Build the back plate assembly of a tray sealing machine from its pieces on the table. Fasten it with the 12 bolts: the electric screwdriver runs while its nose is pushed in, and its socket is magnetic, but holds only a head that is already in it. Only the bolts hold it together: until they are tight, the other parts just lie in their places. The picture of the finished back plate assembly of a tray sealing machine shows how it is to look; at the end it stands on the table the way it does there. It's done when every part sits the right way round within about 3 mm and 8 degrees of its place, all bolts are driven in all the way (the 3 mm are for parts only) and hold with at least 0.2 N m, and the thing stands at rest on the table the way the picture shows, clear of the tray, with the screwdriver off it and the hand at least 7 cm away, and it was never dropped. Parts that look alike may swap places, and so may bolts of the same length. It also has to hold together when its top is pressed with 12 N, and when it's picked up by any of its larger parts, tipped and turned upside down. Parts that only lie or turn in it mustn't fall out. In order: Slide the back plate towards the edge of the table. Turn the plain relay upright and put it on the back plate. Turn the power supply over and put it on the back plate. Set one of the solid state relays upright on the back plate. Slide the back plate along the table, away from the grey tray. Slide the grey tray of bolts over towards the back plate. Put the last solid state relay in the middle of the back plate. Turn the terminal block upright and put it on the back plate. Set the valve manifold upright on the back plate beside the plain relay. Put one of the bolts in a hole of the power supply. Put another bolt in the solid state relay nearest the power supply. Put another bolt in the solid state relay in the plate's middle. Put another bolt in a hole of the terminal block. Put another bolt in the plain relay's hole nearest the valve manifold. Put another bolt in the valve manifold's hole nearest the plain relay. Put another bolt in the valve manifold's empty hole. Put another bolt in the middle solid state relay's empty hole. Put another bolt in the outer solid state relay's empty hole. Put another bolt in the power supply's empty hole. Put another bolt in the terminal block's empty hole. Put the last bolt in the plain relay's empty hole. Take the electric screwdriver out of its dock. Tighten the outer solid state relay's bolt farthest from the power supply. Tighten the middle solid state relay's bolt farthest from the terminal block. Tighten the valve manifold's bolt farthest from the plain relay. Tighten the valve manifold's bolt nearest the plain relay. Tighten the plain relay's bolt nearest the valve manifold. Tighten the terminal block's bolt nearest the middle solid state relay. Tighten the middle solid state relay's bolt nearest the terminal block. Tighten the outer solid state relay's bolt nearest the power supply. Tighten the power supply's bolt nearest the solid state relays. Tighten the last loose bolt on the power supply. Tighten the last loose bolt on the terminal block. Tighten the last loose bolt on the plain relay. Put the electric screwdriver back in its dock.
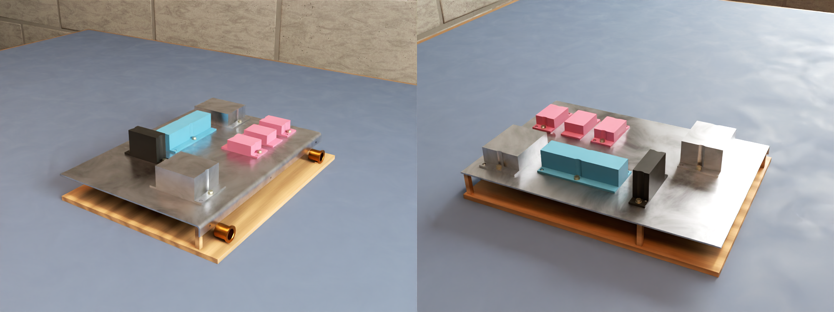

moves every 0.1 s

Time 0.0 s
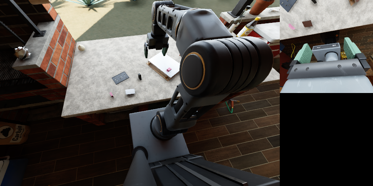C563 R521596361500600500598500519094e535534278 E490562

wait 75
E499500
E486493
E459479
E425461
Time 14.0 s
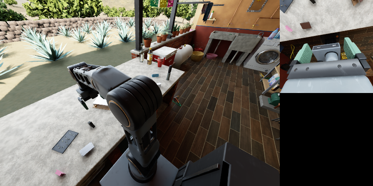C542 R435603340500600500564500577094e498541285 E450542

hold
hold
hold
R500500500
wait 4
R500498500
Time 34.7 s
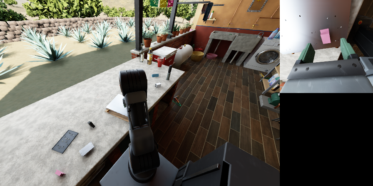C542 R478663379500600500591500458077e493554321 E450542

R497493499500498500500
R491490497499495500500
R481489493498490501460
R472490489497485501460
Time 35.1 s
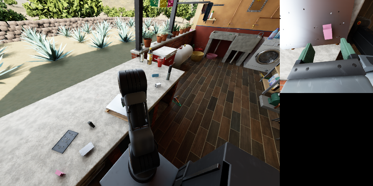C542 R474659377499600498594500465077e492552318 E450542

R464492486496481501460
R460494484495479501500
R459495483494477501500
R459495482494477501465
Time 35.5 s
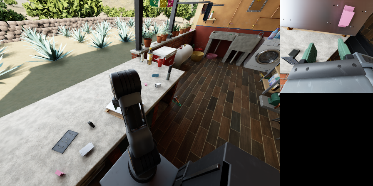C542 R457656370500600491600499496058e486552316 E450542

R458495482494477500500
R459496482494477499500
R459498483495477499500
R460501484495477499500
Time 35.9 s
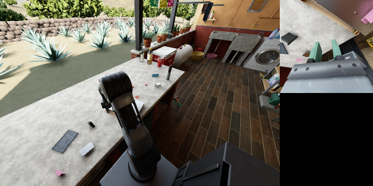C542 R439654362506599484595499531032e477555315 E450542

R460503484495477499500
R460505484495478498500
R460506484495478497500
R460506485496477497500
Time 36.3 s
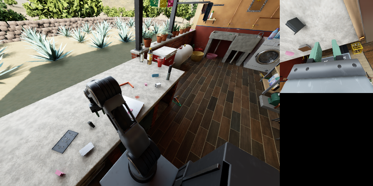C542 R422656355516597480579500561032e465562316 E450542

R461506485496477497500
R462507485496478497500
R467508487497481497500
R474509490498485497500
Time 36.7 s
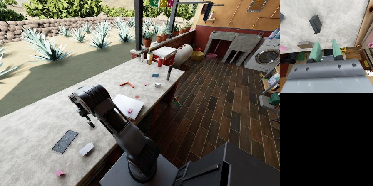C542 R406659349527595482555500583032e453571315 E450542

R483508494499490498500
R491507497
R497505499500499500500
hold
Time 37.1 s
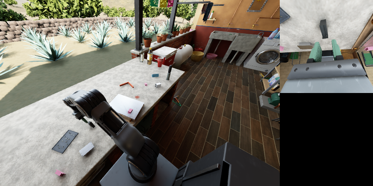C542 R401662347531594484547500588032e449576314 E450542

hold
R500499500500500501500
hold
hold
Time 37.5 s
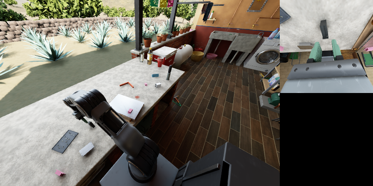C542 R401662347530594484547500588032e449576314 E450542

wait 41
R500501500
R500503500
R500508500
R501513500
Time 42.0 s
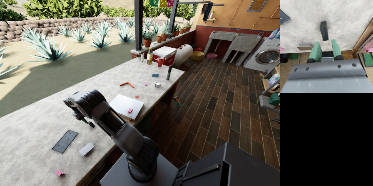C542 R401665347530594484547500588032e449577315 E450542

R501518500
R500521500
R499523499
R499524499500501500500
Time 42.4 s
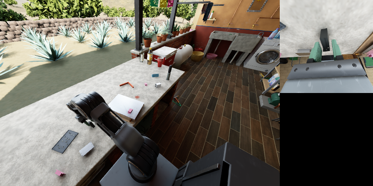C542 R401673347530594484547500588032e446581316 E450542

R500522500
R500519500
R500514500
R500509500
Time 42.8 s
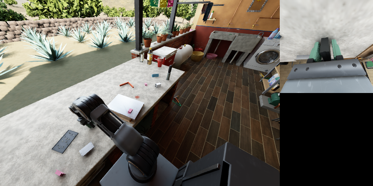C542 R401681347530594483548500588032e444586317 E450542

R500505500
R500502500500500500468
hold
hold
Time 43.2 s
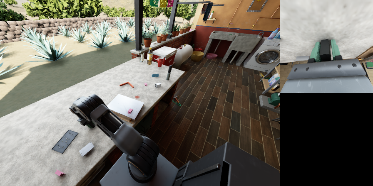C542 R401682347530594483548500588029e444587318 E450542

hold
hold
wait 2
R500499500
R501497500500499500500
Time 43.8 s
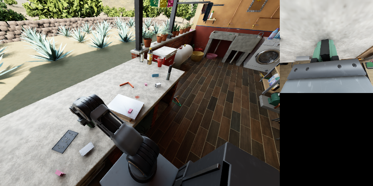C542 R401682347530594483548500588018e444587318 E450542

R503495501500496500500
R507493502500492500500
R512493504500486500500
R518494505500480500500
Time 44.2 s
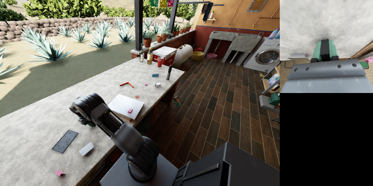C542 R404680348532594487536500593018e446583317 E450542

R521497505500477500500
R522499506500475500500
R521501506500475499500
R520503506500477499500
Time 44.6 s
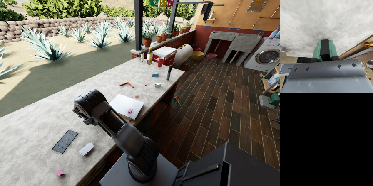C542 R413679350534594499500501600018e449577315 E450542

R515505504500482500500
R510507503500488500500
R506506502501494500500
R503505501
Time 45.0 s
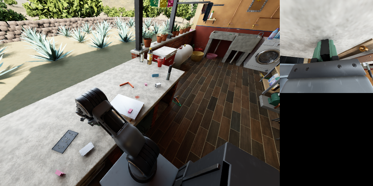C542 R418682352534594506481500598018e451575315 E450542

R500503500500499500500
hold
hold
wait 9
R500501500500501500515
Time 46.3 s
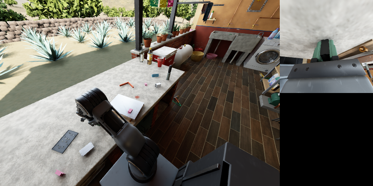C542 R418682352534594507480500598018e450575315 E450542

R500501499500501500514
hold
hold
hold
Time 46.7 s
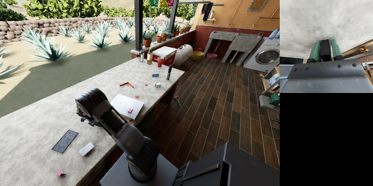C542 R418683352534594507480500598032e450575315 E450542

hold
hold
R500499500500500499500
R500498500500500497500
R499496501502500493500
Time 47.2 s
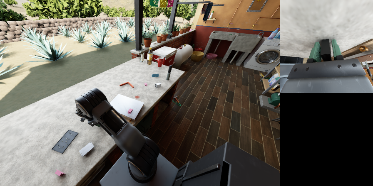C542 R418682351536593507480501598032e450575315 E450542

R499494501503500488500
R499493500503500482500
R500493499504500477500
R500494500505500475500
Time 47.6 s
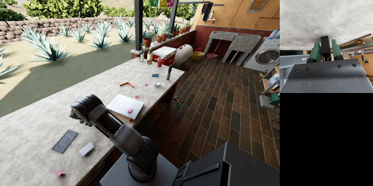C542 R418679352558581511480500598032e444583314 E450542

R499494500505500474500
R499494500505500474500
R499495499505499475500
R499497499504499478500
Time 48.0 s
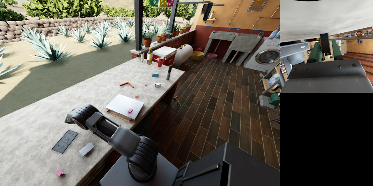C542 R417676351585549517480500598032e436599313 E450542

R500499500504500482500
R500500501503500488500
R500501500501500493500
hold
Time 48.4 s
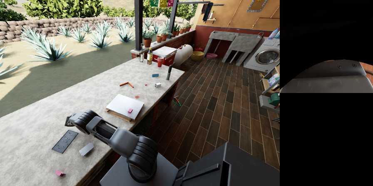C542 R417676351592535518480500598032e434610312 E450542

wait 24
R500500500500500500468
hold
hold
hold
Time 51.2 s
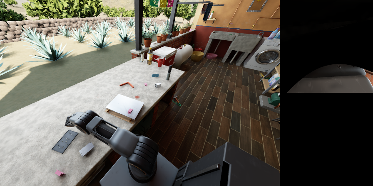C542 R417677351592535518480501598025e434610312 E450542

hold
hold
hold
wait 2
R500498500
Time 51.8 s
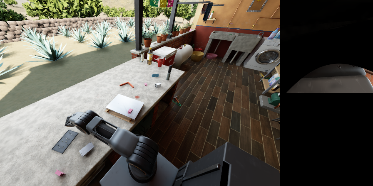C542 R417676351592535518480501598018e434610312 E450542

R501495500500500501500
R501493500500500504500
R500492500499500508500
R500493501497500515500
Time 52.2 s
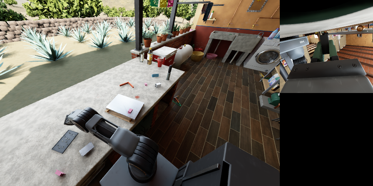C542 R417674351589543518480500598018e435605312 E450542

R501495501496500521500
R501497500495500524500
R501500500494500526500
R501501500494500527500
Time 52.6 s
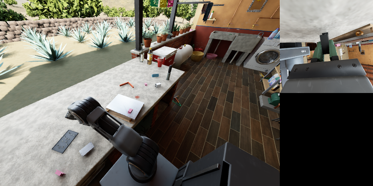C542 R418673352567573514480500598018e442586313 E450542

R501500501495500528500
R500500500495500528500
R500501500494500527500
R500501500494500527500
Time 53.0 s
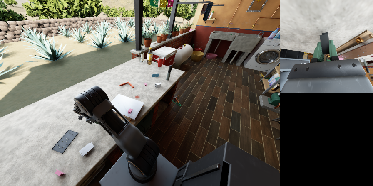C542 R418674351532595506480501598018e453571313 E450542

R500501501494500528500
R500501500494500527500
R500501500495500527500
R499501500495500526500
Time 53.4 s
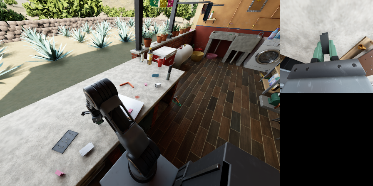C542 R418674351496600499479501598018e464562314 E450542

R500501501495500524500
R500502501495500523500
R499502500495500522500
R499502500496500521500
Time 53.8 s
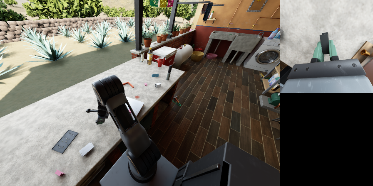C542 R418675352459591491480501598018e470561318 E450542

R499504500497500519500
R499507500498500514500
R499509501498500509500
R499511500499500505500
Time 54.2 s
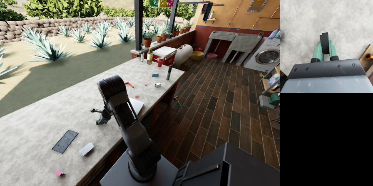C542 R418678352444582488480501598018e471564324 E450542

R499510500
R500508500
R500505500
hold
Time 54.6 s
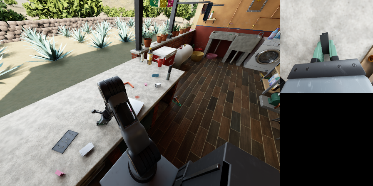C542 R418681352442581488480500598018e470566326 E450542

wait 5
R500502500500500500514
hold
hold
hold
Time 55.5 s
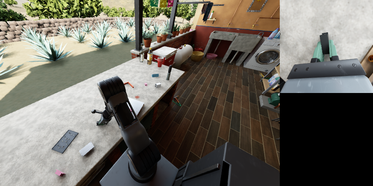C542 R418681352442581488480500598018e470566326 E450542

hold
hold
hold
hold
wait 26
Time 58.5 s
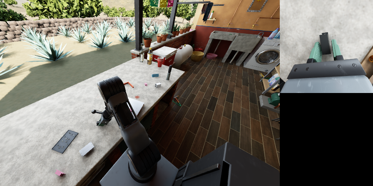C542 R418682352442581488480500598032e470566326 E450542

R500498500
R500496500
R500493500500499499500
R500489500500498499500
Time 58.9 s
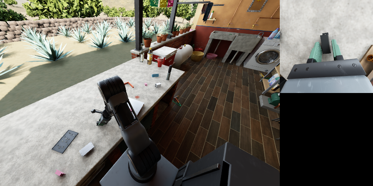C542 R418680352443581488479500598032e470565325 E450542

R500486499501494498528
R500486499501488496500
R499488498502483494500
R499491498503479492500
